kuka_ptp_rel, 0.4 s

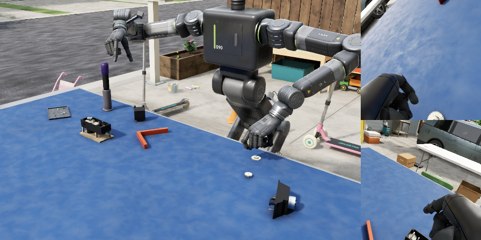R joints 57 68 -36 115 84 -60 29, 481 -241 1052, 9 41 -91, 94 26 21, 72, tips 15 -12 123, 15 106 124, 6 44 74, -10 40 67, -21 39 60. L joints 68 86 -94 113 76 -27 0, 389 363 797, 0 0 -100, -86 50 0, 26, tips 16 -18 107, 16 -75 107, 6 -44 74, -10 -41 66, -22 -39 59. Torso joints 272. Base. Camera 1510 984 1423, -69 -61 -38, -66 75 0

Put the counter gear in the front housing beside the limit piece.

R: GRIP(71.7)
L: PTP_REL {A1 -1.99, A2 -0.22, A3 0.11, A4 2.12, A5 -16.24, A6 -0.05, A7 20.90}
L: GRIP(26.0)
